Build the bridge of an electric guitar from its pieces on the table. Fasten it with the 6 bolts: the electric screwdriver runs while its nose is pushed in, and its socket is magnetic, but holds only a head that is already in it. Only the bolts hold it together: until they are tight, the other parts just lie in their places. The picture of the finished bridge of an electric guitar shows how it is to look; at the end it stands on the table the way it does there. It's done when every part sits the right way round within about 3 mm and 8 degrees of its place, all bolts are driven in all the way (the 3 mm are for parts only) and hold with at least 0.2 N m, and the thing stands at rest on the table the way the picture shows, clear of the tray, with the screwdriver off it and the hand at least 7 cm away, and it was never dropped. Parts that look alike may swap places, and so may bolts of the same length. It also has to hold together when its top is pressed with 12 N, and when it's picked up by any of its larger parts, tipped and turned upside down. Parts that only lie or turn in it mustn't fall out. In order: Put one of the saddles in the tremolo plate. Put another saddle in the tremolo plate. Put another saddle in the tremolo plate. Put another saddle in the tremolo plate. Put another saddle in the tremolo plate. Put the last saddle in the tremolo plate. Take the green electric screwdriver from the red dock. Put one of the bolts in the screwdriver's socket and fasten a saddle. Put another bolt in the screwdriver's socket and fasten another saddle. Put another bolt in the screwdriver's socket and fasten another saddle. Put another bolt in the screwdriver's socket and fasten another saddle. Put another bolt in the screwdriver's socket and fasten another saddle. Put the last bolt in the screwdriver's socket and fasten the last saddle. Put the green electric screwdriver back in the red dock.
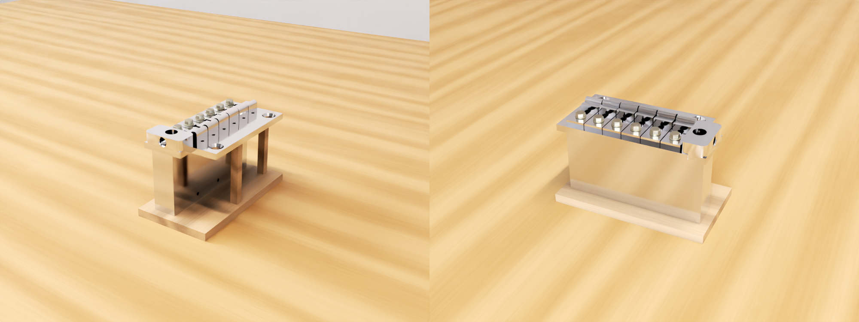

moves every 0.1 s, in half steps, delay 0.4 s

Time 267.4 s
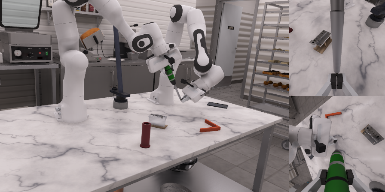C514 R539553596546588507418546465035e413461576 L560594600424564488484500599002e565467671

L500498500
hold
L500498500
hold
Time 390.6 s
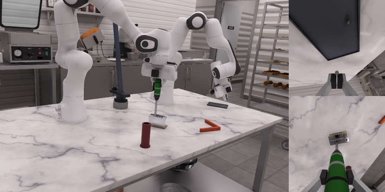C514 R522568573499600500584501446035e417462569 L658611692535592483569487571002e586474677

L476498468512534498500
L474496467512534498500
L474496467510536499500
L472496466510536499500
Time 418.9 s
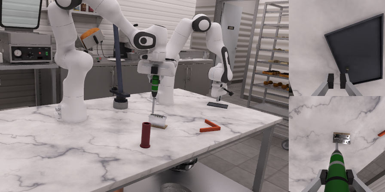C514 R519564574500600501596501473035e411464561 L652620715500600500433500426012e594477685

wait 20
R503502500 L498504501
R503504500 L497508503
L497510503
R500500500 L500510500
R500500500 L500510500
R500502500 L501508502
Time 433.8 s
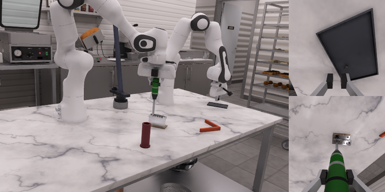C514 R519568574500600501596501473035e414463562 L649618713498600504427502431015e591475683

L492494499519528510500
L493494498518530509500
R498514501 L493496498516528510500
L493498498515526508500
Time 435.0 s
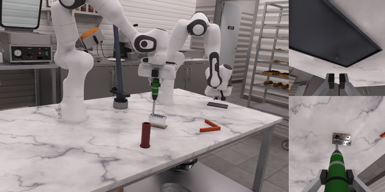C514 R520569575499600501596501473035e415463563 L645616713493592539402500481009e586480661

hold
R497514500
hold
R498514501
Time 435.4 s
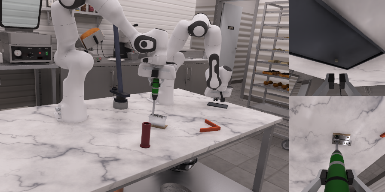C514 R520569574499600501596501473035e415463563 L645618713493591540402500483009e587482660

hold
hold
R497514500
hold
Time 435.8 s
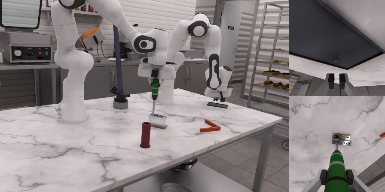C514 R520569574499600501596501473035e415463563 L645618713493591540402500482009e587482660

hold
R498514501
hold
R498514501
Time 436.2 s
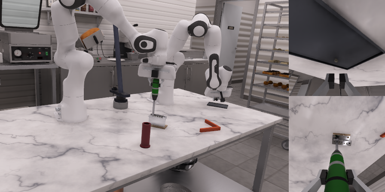C514 R520569575499600501596501473035e415463564 L644618713493591540402500482009e587482660

hold
R497516500
hold
hold
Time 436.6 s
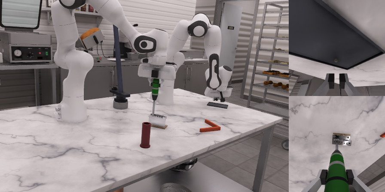C514 R520569575499600501596501473035e415463564 L645618713493591540402500482009e587482660

R498516501
hold
R498518501
R497516500
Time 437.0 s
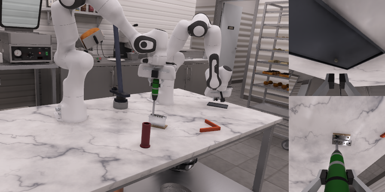C514 R520569575499600501596501474035e415463564 L645618713493591540402500482009e587482660

R497514500
R497510500
R498504501
R498500501
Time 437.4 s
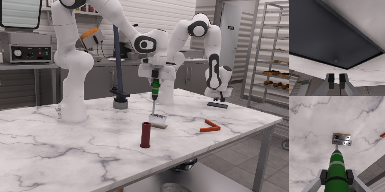C514 R520569575499600501596501473035e415463564 L645618713493591540402500482009e587482660

R500498500
R500500500
R500500500
hold
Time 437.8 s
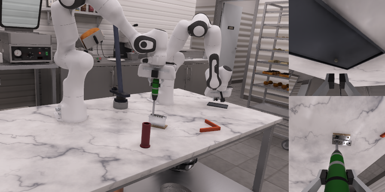C514 R519569575499600501596501473035e415463564 L645618713493591540402500482009e587482660

hold
hold
hold
hold
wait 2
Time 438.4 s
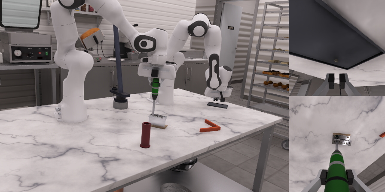C514 R519568575499600501596501473035e414463563 L645618713493591540402500482009e587482660

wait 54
R500500500
R500498500
R500496500
hold
R500494500
R500492500 L500504500
R500490500 L500514500
R500492500 L498522501
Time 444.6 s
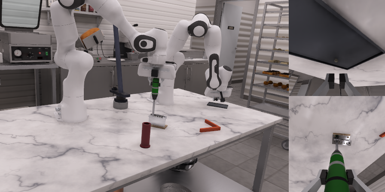C514 R519568575500600501596501473035e414463563 L645618713493591540402500482009e587482660

R500492500 L498524501
R500488500 L500520500
R502484499
R502476499
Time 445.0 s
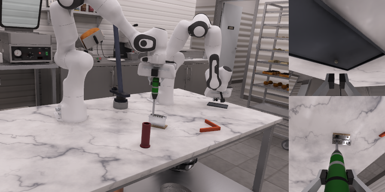C514 R519567575500600501596500473035e413463562 L645619713493591540402500482009e588482660

R500462500e483506480 L501500502
R502454499 L500502500
R502454499
R500464500 L500502500
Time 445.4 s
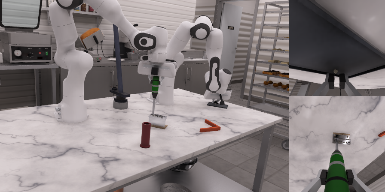C514 R519565575500600501596501473035e412463561 L644623713493591540402500482009e591485660

R500476500 L500502500
R500486500
L500502500
hold
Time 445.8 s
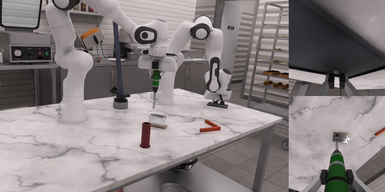C514 R519557574500600501596501473035e408464558 L644623713493591540402500482009e591485660

hold
hold
hold
hold
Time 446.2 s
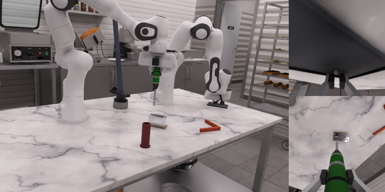C514 R519554574500600501596501473035e407465557 L644624713493591540402500482009e592485660

hold
hold
hold
hold
L500500500500500500491
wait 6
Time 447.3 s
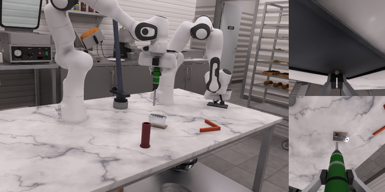C514 R519554574500600501596501473035e407465557 L644624713493591540402500482002e592485660

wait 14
L500490500
L497478497
L497462487498502501500
L494454471498506501500
L491454442496512501500e433462499
L484462416493518504500
L483474402491522505500
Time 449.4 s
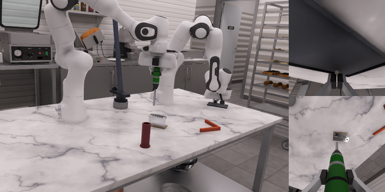C514 R519554574500600501596501473035e407465557 L644622713493591540402500482002e590484660

L483482396491522505500
L479486395491522505500
L475486393490522503500
L469488395490522503500e462482517
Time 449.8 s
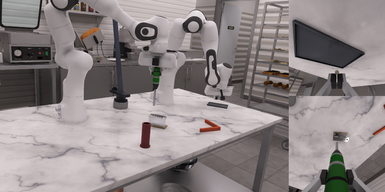C514 R520554574499600501596501473035e407465557 L642612702495593537400499491002e577475661

L465488399491522505500
L457490403491522505500
L454490405490522503500
L448490408490522503500
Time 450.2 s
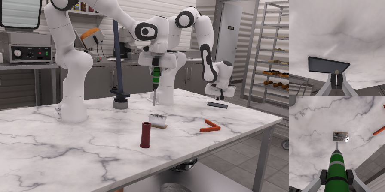C514 R519554574499600501596501473035e407465557 L638609679499595531400496508002e567470665

L445490407491520505500
R502500499503502497500 L444490409491520505500
R506502498506504495500 L442490410490520503500
R512504492511506491500 L438492414490520503500
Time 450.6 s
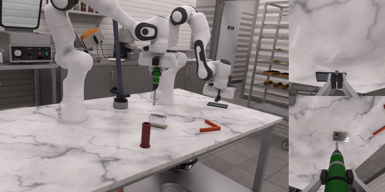C514 R519554574499600501596501473035e407465557 L629607658501597525403495525002e561467669

R517508489517508486500 L435492416491520505500
R521510485523512483500e494510471 L432492419491522505500
R526510484526514481500 L429490419490522503500
R526512484526516478500 L429492419490522503500
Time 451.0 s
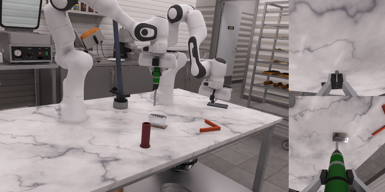C514 R520554574501600503596500471035e407465557 L617604638502598519408494539002e558465674

R526512484528516477500 L432492419488522505500
R528512484528516477500 L431490422488522505500
R528512484526516478500 L431490422490522503500e469506479
R528512484526516478500 L435490426491522505500
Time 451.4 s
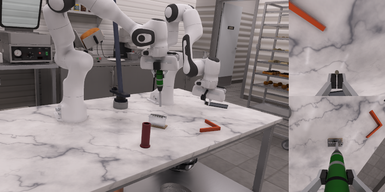C514 R525556571513598517593494463035e406466552 L603603621502599512416495554002e555464674

R530512483528516477500 L441492437493520504500
R530512483526514478500 L453492451493516504500
R528514484527514480500 L462494461494512502500
R525512487524514482500 L477496475496508501500
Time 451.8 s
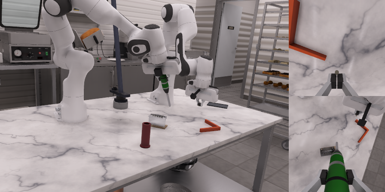C514 R530559568532589533586488451035e406470544 L588601603500600504426498567002e550465670

R521512488520512483500 L487496485
R518508493517510486500 L496498493498502501500
R516508494514508488500
R513508500508504494500
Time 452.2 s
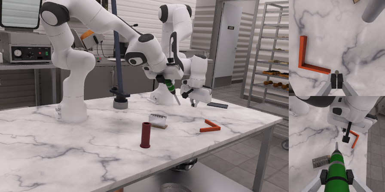C514 R537562564549575545578486439035e408479531 L577599592498600499435499576002e546466667

R508506501505502496500
R504502502
hold
hold
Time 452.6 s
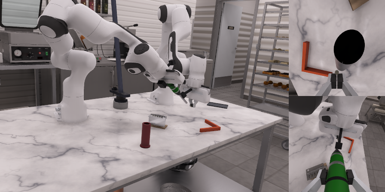C514 R541565562559563550572487431035e410488521 L575599590498600498437500577002e546466666

hold
hold
hold
hold
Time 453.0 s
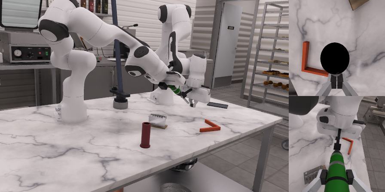C514 R542566562561561550571487431035e411490520 L576599590498600498437500577002e546466667

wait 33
R500498500507506505500 L496496498
R499498498513514510500 L492492494
R499500498516516513500 L488488489
R500500500516516513500 L484484487
R501500502516516513500 L484482487
R500498500515516511500 L488486492
R499498498511510507500 L495492497
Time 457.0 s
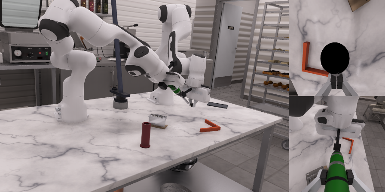C514 R542565562561561550568493427035e411490520 L575598589498600498437500577002e546466667

L499496498
hold
R500500500500500500500
hold
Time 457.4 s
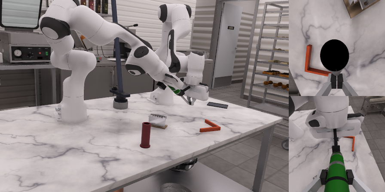C514 R542566562561561550558508419035e412488522 L572595587498600498437500577002e546465669

R500498500
hold
hold
hold
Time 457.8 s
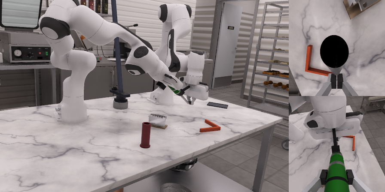C514 R542566562561561550557510418035e411489521 L572594587498600498437500577002e546465670

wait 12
L499500498
hold
L499498498
hold
L499498498
hold
L499500498
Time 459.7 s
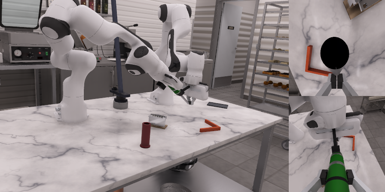C514 R542566562561561550557510418035e412488522 L571594586498600498437500577002e546465669

hold
L499500498
hold
hold
hold
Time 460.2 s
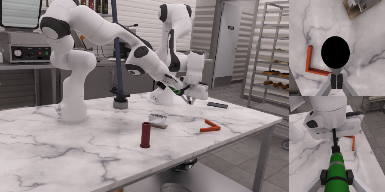C514 R542566562561561550557510418035e411488522 L571594586498600498437500577002e546465669

hold
hold
hold
hold
hold
hold
hold
hold
hold
hold
hold
hold
L499498498
hold
hold
L499498498
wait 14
R501500502503502500500
R501500502511508507500
R501500502519518513500
R501498502523522518500
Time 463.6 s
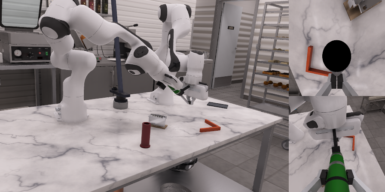C514 R542565562561561550557510418035e411488522 L571594586498600498437500577002e546465669

R501498502523522518500
R501498502516516513500
hold
hold
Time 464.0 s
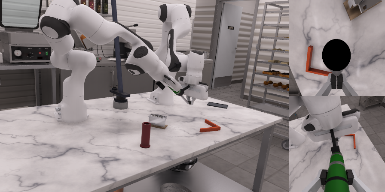C514 R542566562561561550548522415035e411488522 L571594586498600498437500577002e546465669

hold
hold
hold
hold
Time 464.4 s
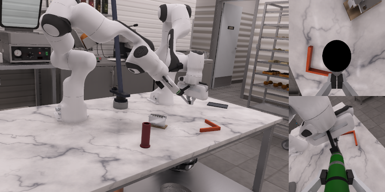C514 R542565562561561550538533413035e412486524 L571594586498600498437500577002e546465669

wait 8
R501500502507506505500
R501500502517516511500
R503498503523522518500
R503498503524524519500
R501500502519516513500
R501500502510508505500 L497498500
hold
hold
